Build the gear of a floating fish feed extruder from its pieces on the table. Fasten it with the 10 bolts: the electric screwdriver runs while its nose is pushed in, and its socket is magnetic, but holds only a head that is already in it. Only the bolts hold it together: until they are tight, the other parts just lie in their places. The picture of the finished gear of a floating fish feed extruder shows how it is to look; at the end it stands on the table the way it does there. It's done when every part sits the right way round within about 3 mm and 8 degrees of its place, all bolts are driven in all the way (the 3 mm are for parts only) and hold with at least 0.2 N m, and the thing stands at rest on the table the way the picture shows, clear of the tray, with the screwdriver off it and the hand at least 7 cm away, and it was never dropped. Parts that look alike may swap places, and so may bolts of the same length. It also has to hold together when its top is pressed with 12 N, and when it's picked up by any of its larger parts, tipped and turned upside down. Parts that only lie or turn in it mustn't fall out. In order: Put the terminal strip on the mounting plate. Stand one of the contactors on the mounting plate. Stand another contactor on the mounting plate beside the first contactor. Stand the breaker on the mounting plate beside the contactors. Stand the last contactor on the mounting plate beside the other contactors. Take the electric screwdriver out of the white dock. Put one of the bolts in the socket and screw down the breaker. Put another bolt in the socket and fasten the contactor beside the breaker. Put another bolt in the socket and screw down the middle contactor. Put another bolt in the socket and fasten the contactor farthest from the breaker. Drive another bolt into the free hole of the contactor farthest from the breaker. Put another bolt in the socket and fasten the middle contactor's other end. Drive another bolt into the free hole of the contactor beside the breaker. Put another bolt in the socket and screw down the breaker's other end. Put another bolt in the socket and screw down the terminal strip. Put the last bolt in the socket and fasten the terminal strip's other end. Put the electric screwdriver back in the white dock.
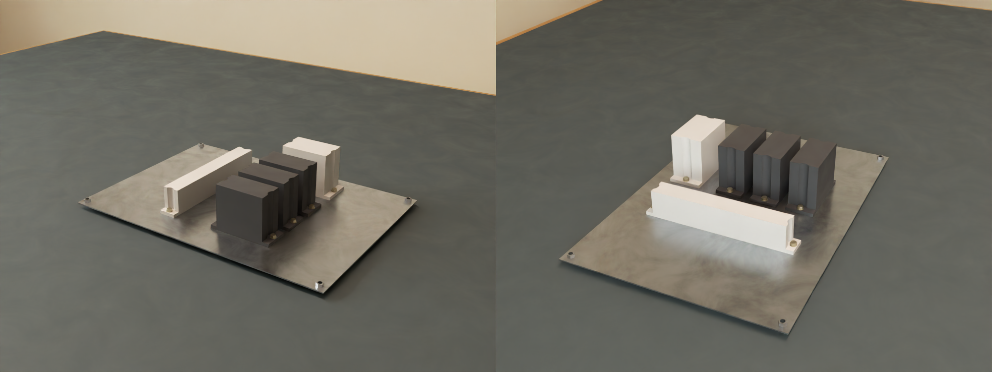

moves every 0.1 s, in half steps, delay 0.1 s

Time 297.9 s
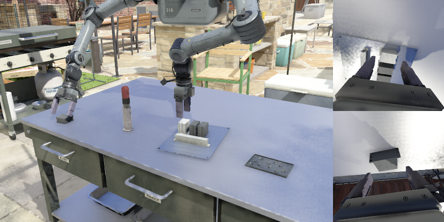C522 R366642608475581447591500458093e399534698 L515631568499600500544500590071e571535528

hold
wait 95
R502506509504500499500
R505510520512500495500
R512516534521500491500
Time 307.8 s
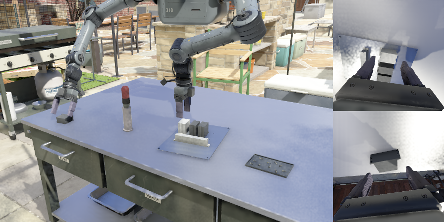C522 R366644611477584451591500458093e399533698 L516631568499600500544500590071e571535528

R519520544528500487500
R520522541526500486500
R513524530521500491500
R508524517514498495500
